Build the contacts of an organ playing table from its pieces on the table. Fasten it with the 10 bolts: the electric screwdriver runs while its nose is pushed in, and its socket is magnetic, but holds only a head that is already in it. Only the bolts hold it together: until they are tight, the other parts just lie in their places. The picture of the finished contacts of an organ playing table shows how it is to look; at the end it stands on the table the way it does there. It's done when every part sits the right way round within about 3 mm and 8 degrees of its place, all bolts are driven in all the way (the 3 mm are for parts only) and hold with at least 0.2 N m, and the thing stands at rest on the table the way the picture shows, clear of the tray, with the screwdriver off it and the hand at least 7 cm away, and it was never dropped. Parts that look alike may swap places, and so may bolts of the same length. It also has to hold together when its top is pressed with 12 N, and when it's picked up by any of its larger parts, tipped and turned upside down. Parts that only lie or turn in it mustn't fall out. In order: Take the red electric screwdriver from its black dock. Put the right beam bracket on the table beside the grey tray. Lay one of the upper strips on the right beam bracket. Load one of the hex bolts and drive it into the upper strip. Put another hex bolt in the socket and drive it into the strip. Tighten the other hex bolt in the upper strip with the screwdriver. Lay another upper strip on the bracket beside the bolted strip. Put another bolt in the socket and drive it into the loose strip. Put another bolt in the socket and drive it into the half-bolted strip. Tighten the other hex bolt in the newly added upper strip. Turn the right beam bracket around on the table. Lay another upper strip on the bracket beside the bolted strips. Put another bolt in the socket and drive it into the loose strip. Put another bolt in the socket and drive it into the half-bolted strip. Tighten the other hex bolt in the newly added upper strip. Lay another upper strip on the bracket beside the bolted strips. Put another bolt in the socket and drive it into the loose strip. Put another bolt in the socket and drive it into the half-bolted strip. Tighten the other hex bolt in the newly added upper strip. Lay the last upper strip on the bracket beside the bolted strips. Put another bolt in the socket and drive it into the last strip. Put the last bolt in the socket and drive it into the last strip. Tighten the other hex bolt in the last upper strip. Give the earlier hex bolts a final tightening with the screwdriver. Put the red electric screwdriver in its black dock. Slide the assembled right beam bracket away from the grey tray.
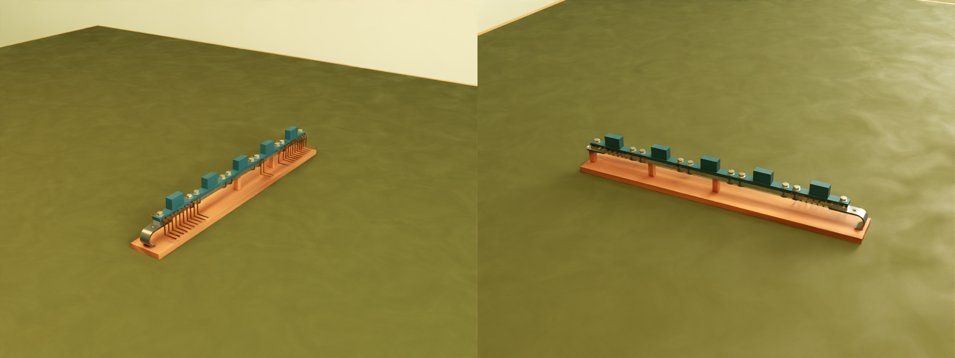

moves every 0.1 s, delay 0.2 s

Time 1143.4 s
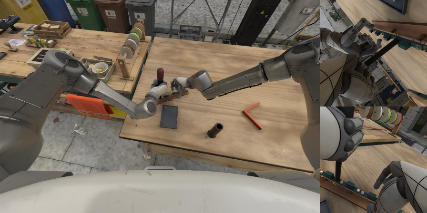C557 R524659380478597490457499590021t515525622i517577623m506547580r489543572e610557331 L494636386466507594406489467000t523432613i522455568m506457569r489459563e420573335 E500558

hold
hold
hold
hold
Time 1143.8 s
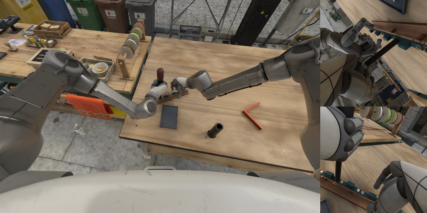C557 R524659380478597490457499590021t515525622i517577623m506547580r489543572e610557331 L494636386466507594406489467000t523432613i522455568m506457569r489459563e420573335 E500558

hold
hold
hold
Li500500499
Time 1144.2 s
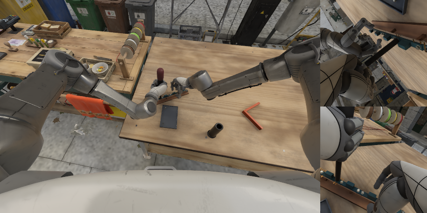C557 R524659380478597490457499590021t515525622i517577623m506547580r489543572e610557331 L494636386466507594406489467000t523432613i522455568m506457569r489459563e420573335 E500558

hold
hold
hold
hold
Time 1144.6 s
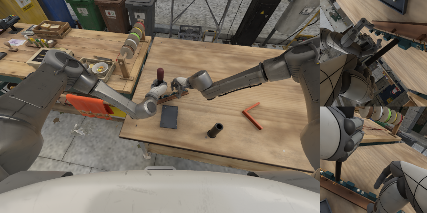C557 R524659380478597490457499590021t515525622i517577623m506547580r489543572e610557331 L494636386466507594406489467000t523432613i522455568m506457569r489459563e420573335 E500558

hold
hold
hold
hold
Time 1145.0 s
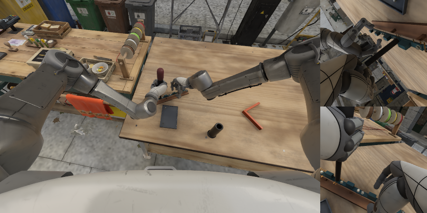C557 R524659380478597490457499590021t515525622i517577623m506547580r489543572e610557331 L494636386466507594406489467000t523432613i522455568m506457569r489459563e420573335 E500558

hold
hold
hold
hold
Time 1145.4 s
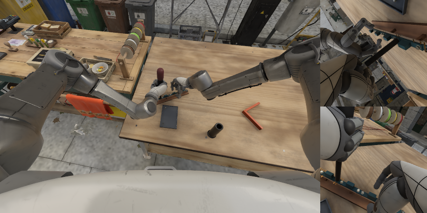C557 R524659380478597490457499590021t515525622i517577623m506547580r489543572e610557331 L494636386466507594406489467000t523432613i522455568m506457569r489459563e420573335 E500558

hold
hold
Li500500499
Lm499493495
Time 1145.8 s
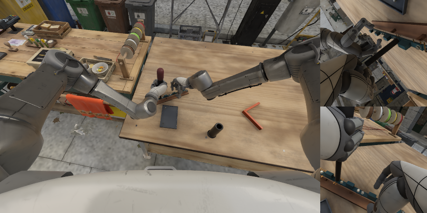C557 R524659380478597490457499590021t515525622i517577623m506547580r489543572e610557331 L494636386466507594406489467000t523432613i522455568m506457569r489459563e420573335 E500558

Lr499497497
hold
hold
hold
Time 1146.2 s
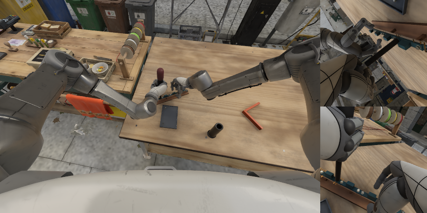C557 R524659380478597490457499590021t515525622i517577623m506547580r489543572e610557331 L494636386466507594406489467000t523432613i522455568m505457569r489459563e420573335 E500558

hold
Lm500493496
hold
Lm501493496
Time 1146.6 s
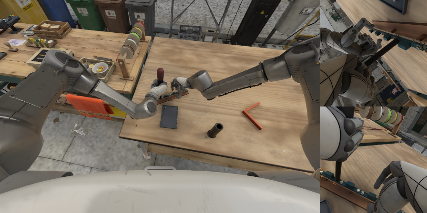C557 R524659380478597490457499590021t515525622i517577623m506547580r489543572e610557331 L494636386466507594406489467000t523432613i522455568m505457569r489459563e420573335 E500558

hold
Lr500497497
hold
Lm500493495
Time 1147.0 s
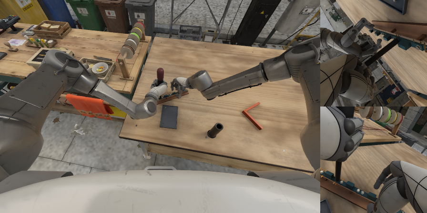C557 R524659380478597490457499590021t515525622i517577623m506547580r489543572e610557331 L494636386466507594406489467000t523432613i522455568m506457569r489459563e420573335 E500558

L500502499
hold
L500502499e505501501
L499503499
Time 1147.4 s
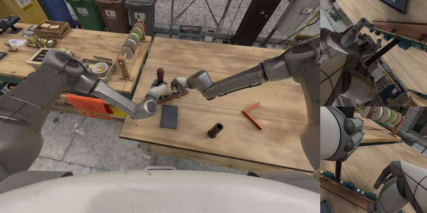C557 R524659380478597490457499590021t515525622i517577623m506547580r489543572e610557331 L494636386466507594406489467000t523432613i522455568m506457569r489459563e420573335 E500558

hold
L500503498i500501499r500497497
L500503498
L500503498
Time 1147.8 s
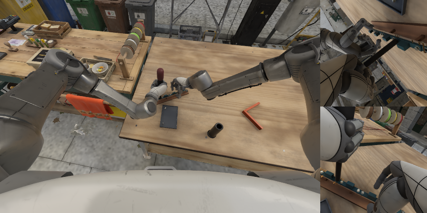C557 R524659380478597490457499590021t515525622i517577623m506547580r489543572e610557331 L494637387466507594406489467000t523432613i522455568m506457569r489459563e421573335 E500558

hold
Li500500499
hold
hold
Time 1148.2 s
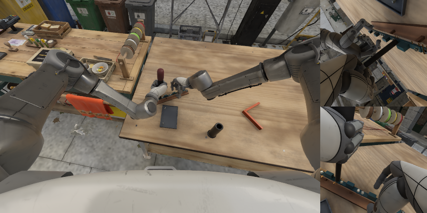C557 R524659380478597491457499590021t515525622i517577623m506547580r489543572e610557331 L495637386466507594406489467000t523432613i522455568m506457569r489459563e421573335 E500558

hold
hold
hold
hold
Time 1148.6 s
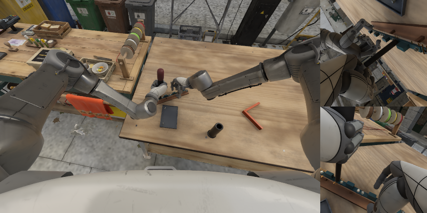C557 R524659380478597490457499590021t515525622i517577623m506547580r489543572e610557331 L495637386466507594406489467000t523432613i522455568m506457569r489459563e421573335 E500558

Lm499492496
hold
hold
Lm500492496
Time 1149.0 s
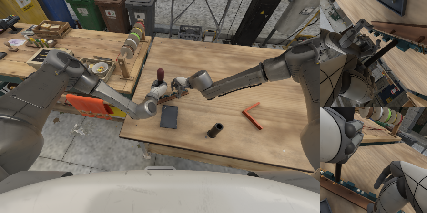C557 R524659380478597490457499590021t515525622i517577623m506547580r489543572e610557331 L495637386466507594406489467000t523432613i523455568m506457569r489460563e421573335 E500558

hold
hold
hold
Li499500499
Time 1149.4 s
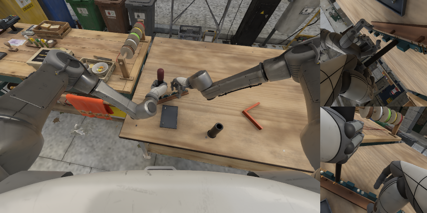C557 R524659380478597490457499590021t515525622i517577623m506547580r489543572e610557331 L495637386466507594406489467000t523432613i523455568m505457569r489459563e421573335 E500558

hold
hold
Lm501493496
hold
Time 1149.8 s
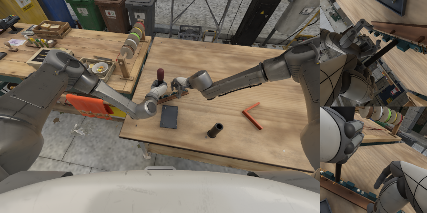C557 R524659380478597490457499590021t515525622i517577623m506547580r489543572e610557331 L495637386466507594406489467000t523432613i522455568m505457569r489459563e421573335 E500558

hold
L499500499i500500499
hold
L500499498
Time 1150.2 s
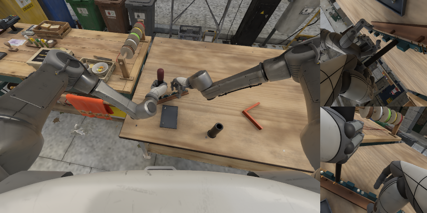C557 R524659380478597490457499590021t515525622i517577623m506547580r489543572e610557331 L495637386466507594406489467000t523432613i522455568m506457569r489459563e421573335 E500558

L500499498
L500499499
hold
Lm499493495r500497496
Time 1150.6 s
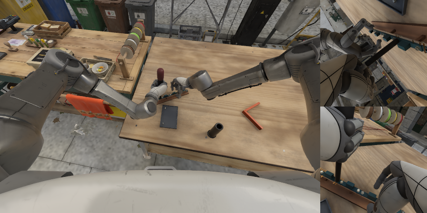C557 R524659380478597490457499590021t515525622i517577623m506547580r489543572e610557331 L495637386466507594406489467000t523432613i522455568m506457569r489459563e421573335 E500558

hold
hold
hold
L499500498
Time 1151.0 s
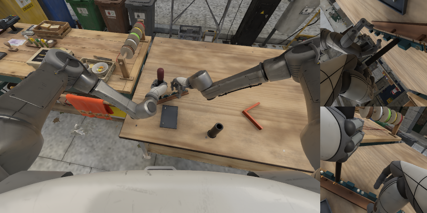C557 R524659380478597490457499590021t515525622i517577623m506547580r489543572e610557331 L495636386466507594406489467000t523432613i522455568m506457569r489459563e421573335 E500558

hold
hold
hold
hold
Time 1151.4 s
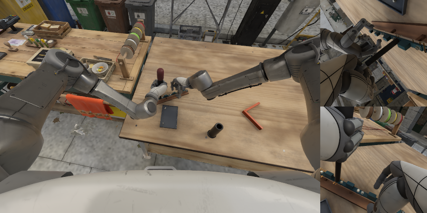C557 R524659380478597490457499590021t515525622i517577623m506547580r489543572e610557331 L494636386466507594406489467000t523432613i522455568m506457569r490460563e421573335 E500558

hold
hold
Lr499497497
Lm500492496
